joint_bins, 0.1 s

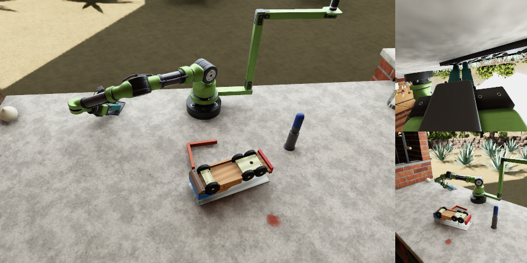R joints 55 78 -51 60 -31 122 -94, -17 -422 782, -60 58 -56, -70 -72 0, 10. Camera 1060 -115 1685, -70 6 -71, 7 100 1

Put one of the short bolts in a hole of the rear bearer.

128 128 128 129 128 127 128 26
